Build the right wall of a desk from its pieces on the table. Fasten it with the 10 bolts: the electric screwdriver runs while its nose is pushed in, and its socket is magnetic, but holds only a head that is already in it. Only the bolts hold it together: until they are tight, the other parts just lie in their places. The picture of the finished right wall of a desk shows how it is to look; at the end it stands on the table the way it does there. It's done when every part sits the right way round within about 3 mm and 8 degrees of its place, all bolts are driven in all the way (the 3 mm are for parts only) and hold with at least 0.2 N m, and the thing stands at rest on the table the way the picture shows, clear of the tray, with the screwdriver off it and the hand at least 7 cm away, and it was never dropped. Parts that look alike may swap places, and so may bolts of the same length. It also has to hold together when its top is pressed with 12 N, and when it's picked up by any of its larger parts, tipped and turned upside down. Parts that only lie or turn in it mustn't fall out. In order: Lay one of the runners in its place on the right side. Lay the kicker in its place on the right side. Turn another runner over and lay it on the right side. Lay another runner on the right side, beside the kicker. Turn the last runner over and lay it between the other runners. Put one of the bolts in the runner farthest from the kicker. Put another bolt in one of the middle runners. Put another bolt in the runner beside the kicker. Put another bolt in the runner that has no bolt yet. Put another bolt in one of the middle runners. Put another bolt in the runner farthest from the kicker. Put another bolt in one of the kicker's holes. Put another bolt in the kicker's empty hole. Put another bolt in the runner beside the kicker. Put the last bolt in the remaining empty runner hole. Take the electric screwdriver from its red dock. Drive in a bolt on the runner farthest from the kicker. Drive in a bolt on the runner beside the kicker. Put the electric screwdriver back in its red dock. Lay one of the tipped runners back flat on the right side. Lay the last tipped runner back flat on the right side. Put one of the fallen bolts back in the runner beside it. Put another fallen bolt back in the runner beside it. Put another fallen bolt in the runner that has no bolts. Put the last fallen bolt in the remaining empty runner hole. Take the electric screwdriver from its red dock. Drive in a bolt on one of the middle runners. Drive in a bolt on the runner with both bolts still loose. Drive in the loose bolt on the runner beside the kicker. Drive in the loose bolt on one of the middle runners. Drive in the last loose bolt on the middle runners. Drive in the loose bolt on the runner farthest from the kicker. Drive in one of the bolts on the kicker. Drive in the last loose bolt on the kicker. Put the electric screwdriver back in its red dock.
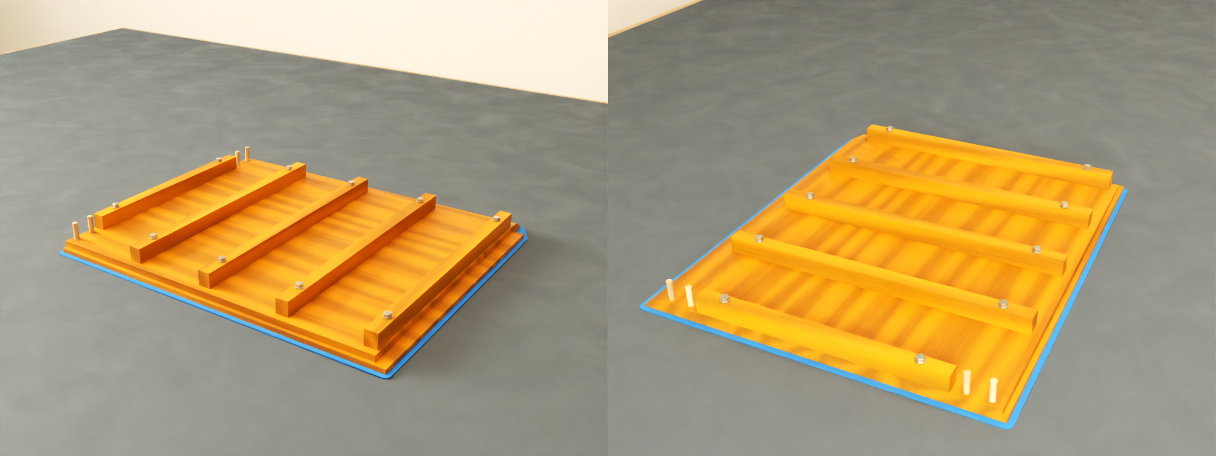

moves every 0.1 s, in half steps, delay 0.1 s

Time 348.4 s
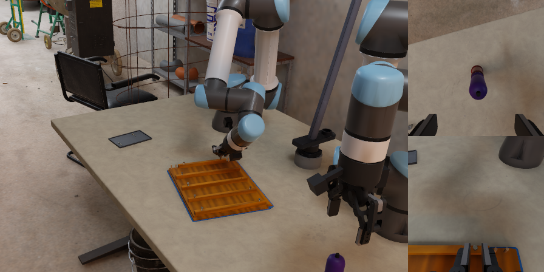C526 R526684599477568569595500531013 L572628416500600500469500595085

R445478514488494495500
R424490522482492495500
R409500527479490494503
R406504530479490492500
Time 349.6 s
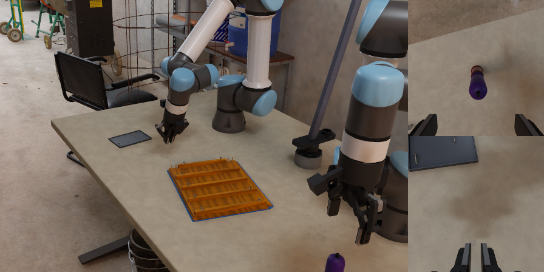C526 R473681615484594530587499549012 L572628416499600500469500595085

R406500530481488490503
R405500531479490489500
R406502533479490489495
R409506533481490488500
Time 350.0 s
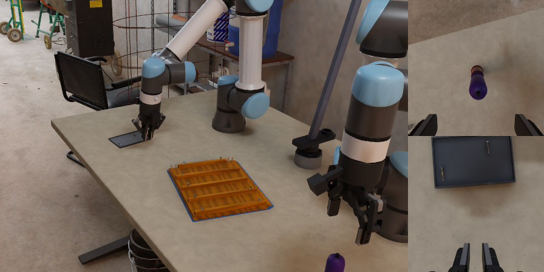C526 R453681622491598515583499556015 L572628416499600500469500595085

R420510528484490488500
R436516525488492492500
R458516516492496497500
R478514506496498498500
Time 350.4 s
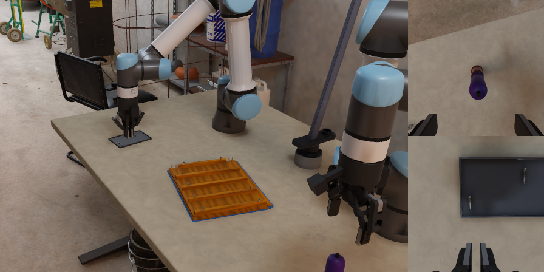C526 R435684628499600502578499562009 L572628416499600500469500595085

R491510502
hold
hold
hold
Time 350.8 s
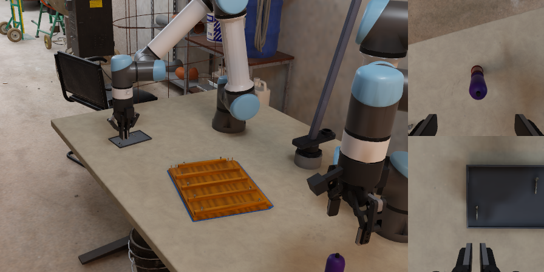C526 R432686629500600500578500563009 L572628416500600500469500595085

hold
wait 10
R499502501497500497500
R497504503493500495500
R494508508488500489500
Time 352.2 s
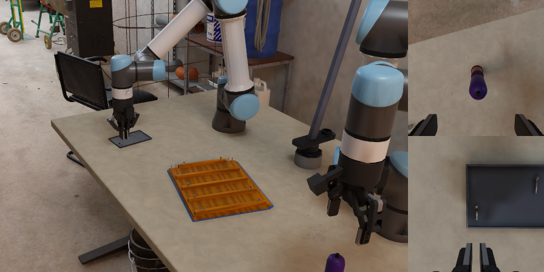C526 R432686630501600499578500563009 L572628416500600500469500595085

R492510512480500483500
R491512516474498480500
R488510519474498480500
R486512518474498477500
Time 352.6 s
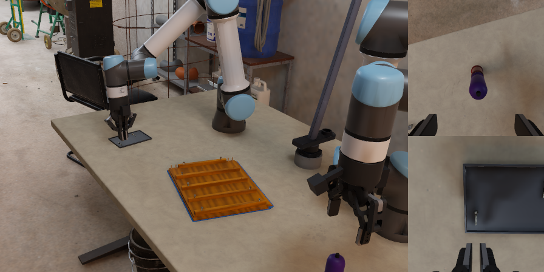C526 R431688632513598484577500563009 L572628416499600500469500595085

R485512516474498477500
R485512516473500479500
R486512518473500479500
R489512518476498479500
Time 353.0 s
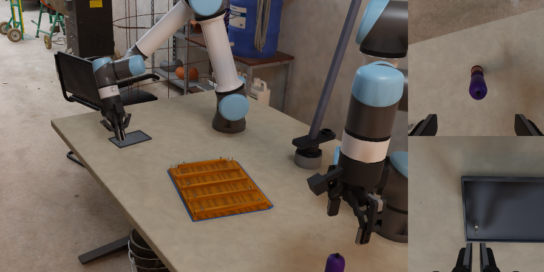C526 R428691636529589465577500564009 L572628416499600500469500595085

R489512515480498483500
R492514509487500488500
R497514505493500493500
R499510501
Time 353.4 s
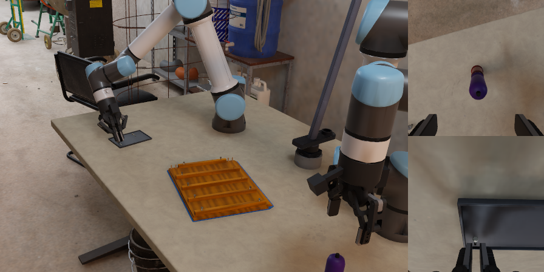C526 R426693639538580454577500564009 L572628416500600500469500595085

R500508500
R500506500
hold
hold
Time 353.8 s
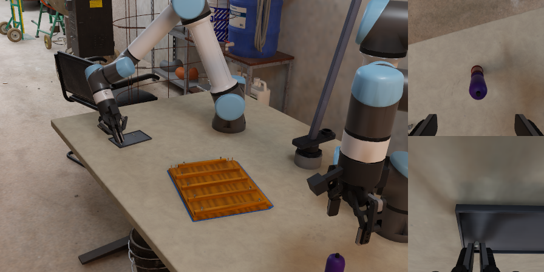C526 R426694639539580454576500565009 L572628416500600500469500595085

hold
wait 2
R499504499500500500495
R499504499500500500495
hold
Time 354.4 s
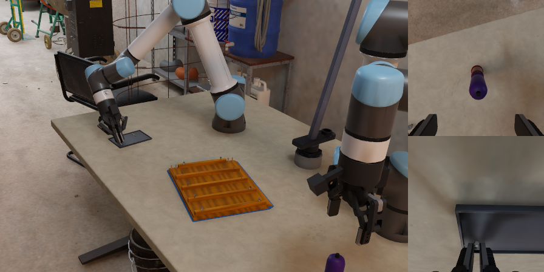C526 R426694639539580454576500565007 L572628416500600500469500595085

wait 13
R499502499
R499496499
R499484499
R500468497
R509458495503502503500
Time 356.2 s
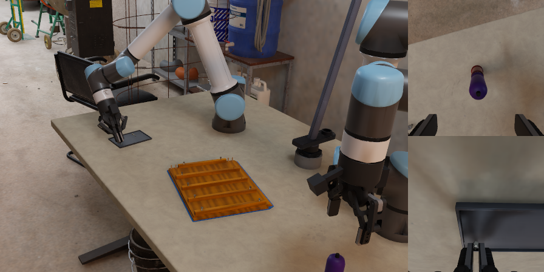C526 R426693639539580454576500565006 L572628416500600500469500595085

R525458489507502507500
R542462478512504511500
R560474468518506514500
R573484462523508517500
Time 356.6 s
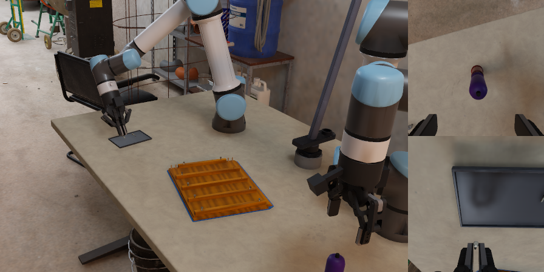C526 R431684636534584457578500563006 L572628416500600500469500595085

R585488460526508520500
R587488460527508521500
R586492458527508519500
R586494458527508519500
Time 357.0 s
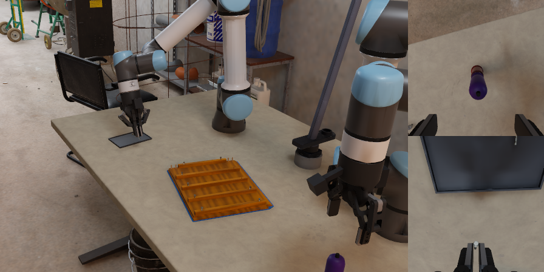C526 R448682627520594472581500558006 L572628416500600500469500595085

R586492458527508519500
R588490457527508519500
R586492458527508519500
R588494457529510517500
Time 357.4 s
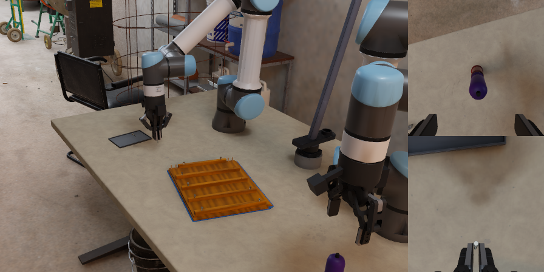C526 R467680618505600492585500553006 L572628416500600500469500595085

R586494456527510516500
R586494456529508514500
R590492457529508514500
R592490459528508513500
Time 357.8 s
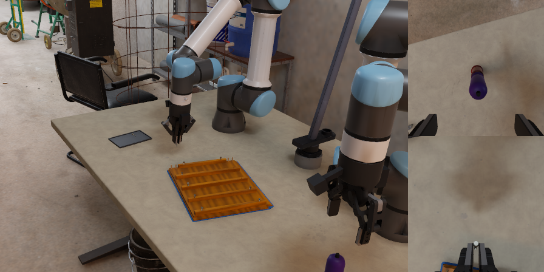C526 R486679609492599514588500547006 L572628416500600500469500595085

R589490459529508512500
R587492460529510512500
R587492460529510512500
R586494461531510510500
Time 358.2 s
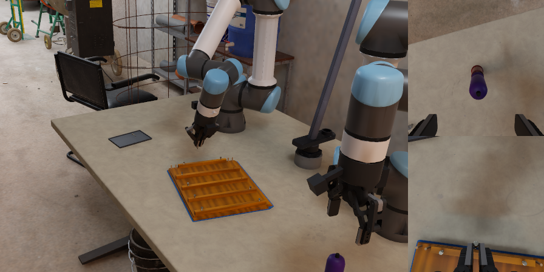C526 R506676600482591536591501542006 L572628416500600500469500595085

R583492461532510509500
R583492461532510509500
R577498464529510509500
R568506469527508506500
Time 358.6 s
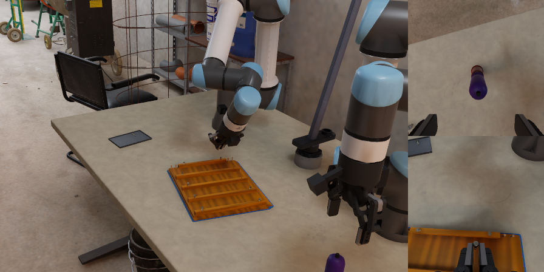C526 R524674591477579557593501536006 L572628416500600500469500595085

R550514477520508504500
R532520485513506502500
R513520491
R502516496503502497500
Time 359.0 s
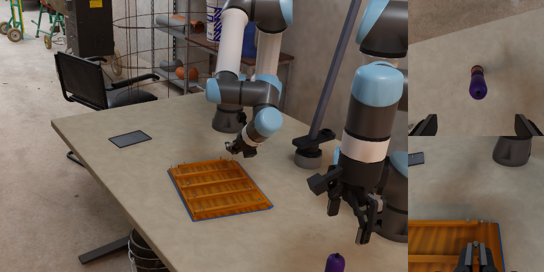C526 R536676585476568569595501532006 L572628416500600500469500595085

R499510499
hold
hold
hold
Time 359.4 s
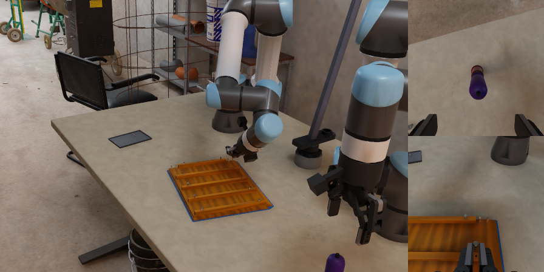C526 R536678585477568570595500532006 L572628416500600500469500595085

hold
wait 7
R500506500
R500514500
R500526500
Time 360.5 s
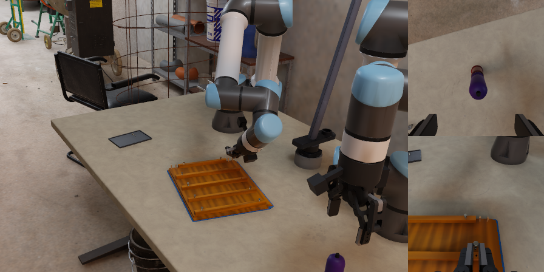C526 R536679585477568570595500531006 L572628416500600500469500595085

R500534500
R500536500
R501532499
R501524499
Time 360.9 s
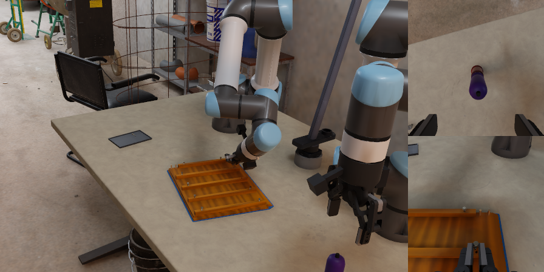C526 R536686585477568570595500531006 L572628416500600500469500595085

R500516500
hold
R501508499
hold
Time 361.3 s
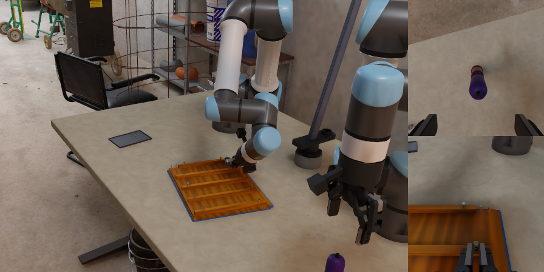C526 R536688585477567570595500531006 L572628416500600500469500595085

hold
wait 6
R500504500
R500502500
R503500500
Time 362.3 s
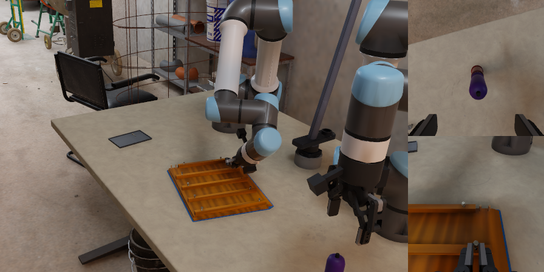C526 R536689584477567570595500531006 L572628416500600500469500595085

R503498500
hold
R500502500
R500504500
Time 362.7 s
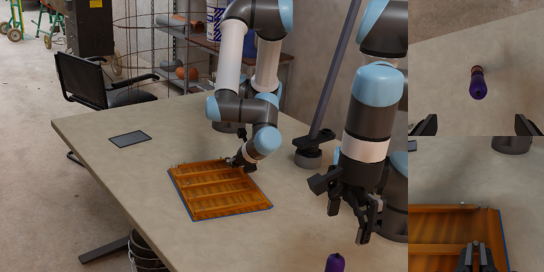C526 R536689585477568570595500531006 L572628416500600500469500595085

R501504501
hold
hold
hold
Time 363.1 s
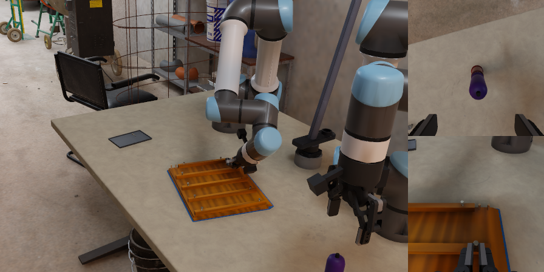C526 R537689585477568570595500531006 L572628416500600500469500595085

hold
hold
hold
hold
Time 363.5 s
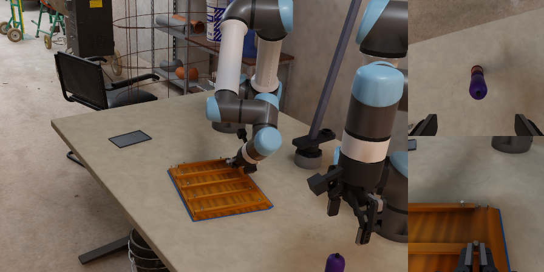C526 R537689585477568570595500532006 L572628416500600500469500595085

R500502500
R500506500
R500508500
R500506500500500500507
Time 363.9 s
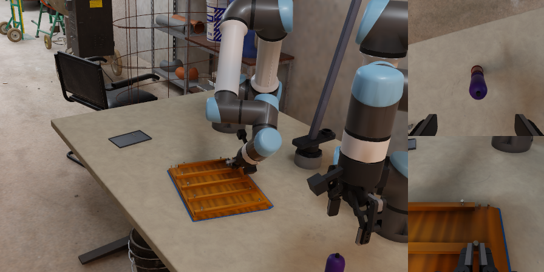C526 R537690585477568570595500532006 L572628416500600500469500595085

hold
hold
hold
hold
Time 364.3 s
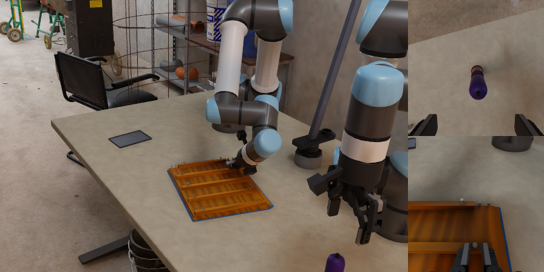C526 R537691585477568570595500532013 L572628416500600500469500595085

hold
hold
hold
hold
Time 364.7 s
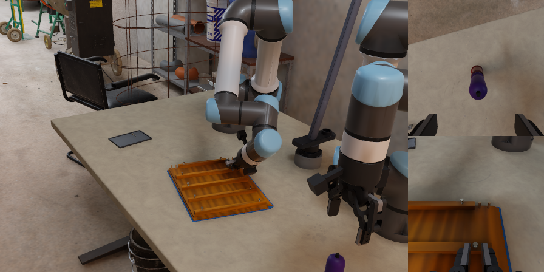C526 R537691585477568570595500532013 L572628416500600500469500595085

hold
hold
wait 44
R500496500
R501490499
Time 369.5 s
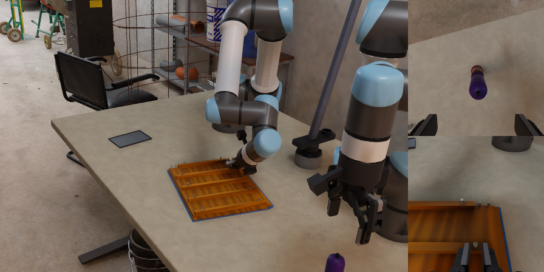C526 R537691585477568570595500532013 L572628416500600500469500595085

R502480496
R499468496
R490462501497500500500
R477466513493496498500
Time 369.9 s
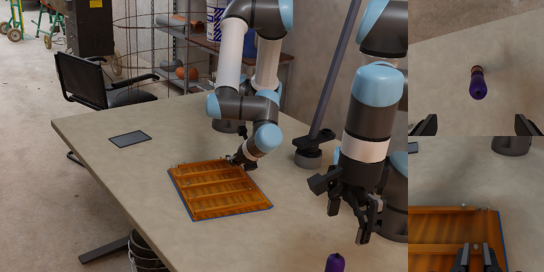C526 R536685584477568569595500532013 L572628416500600500469500595085

R459476526490494495500
R441486539486492494500
R431494548483490493500
R423496555482490495500
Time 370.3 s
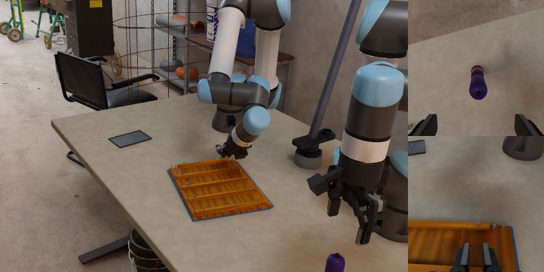C526 R526681591477575562593499536013 L572628416499600500469500595085

R419498556482488495500
R419500556481488493500
R420502558482488492500
R419502556482488492500
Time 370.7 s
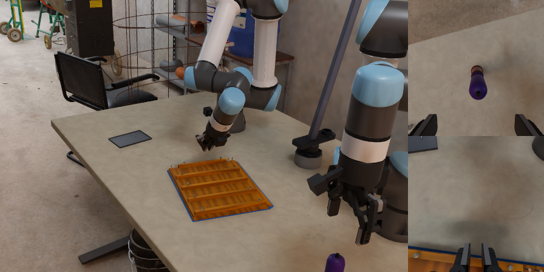C526 R509681603477584549590499543013 L572628416499600500469500595085

R419502556482488492500
R419502559482488492500
R420502558483488493500
R420502558483488493500
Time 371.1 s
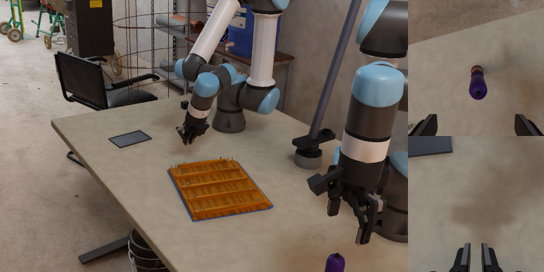C526 R492682616480591536586499551013 L572628416499600500469500595085

R420502560483488493500
R423500561484490491500
R423500561485490489500
R422500556485488492500
